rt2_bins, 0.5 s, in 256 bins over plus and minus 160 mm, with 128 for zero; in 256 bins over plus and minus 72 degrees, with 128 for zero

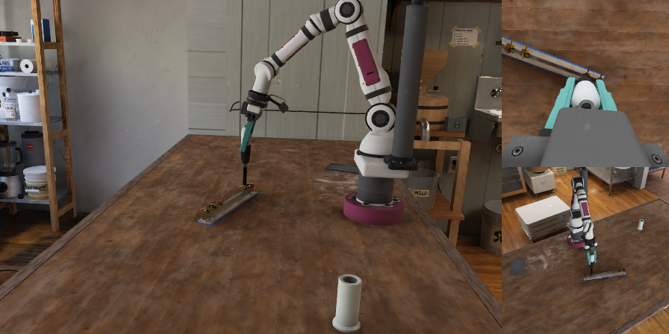R 392 -91 169, 25 -3 -97, -8 -100 1, 30. Camera 251 1308 470, 8 -96 -25, -100 -9 2

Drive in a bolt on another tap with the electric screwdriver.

0 129 129 126 128 128 129 191
